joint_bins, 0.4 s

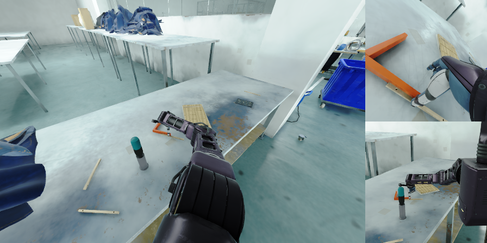R joints 8 62 -3 64 27 -71 76, 361 -650 19, 0 0 -100, 1 -100 0, 56, tips 13 -8 103, 13 85 105, 5 36 62, -8 34 55, -18 33 50. Torso joints 635. Base. Head -70 39. Camera 79 -84 607, 26 -73 -63, -94 -33 0

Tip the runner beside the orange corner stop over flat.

117 135 129 142 135 123 137 162 128 128 128 128 128 128 128 128 128 128 128 128 128 128 128 129 128 128 128 128 128
